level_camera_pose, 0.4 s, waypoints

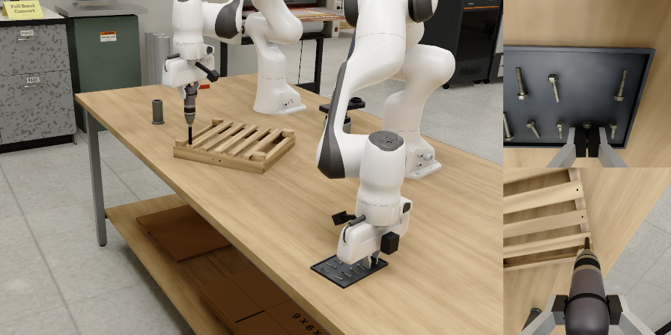R -178 439 1634, 0 100 1, -57 1 -82, 35. L 274 642 1031, 0 100 0, 75 0 66, 2. Camera 658, 1 38 92, 100 -3 0
R456610658500600501443501418035 L569660508500600500575500566002

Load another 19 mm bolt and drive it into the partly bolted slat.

R456611659500600500443500418000 L568656510498600503575499566000
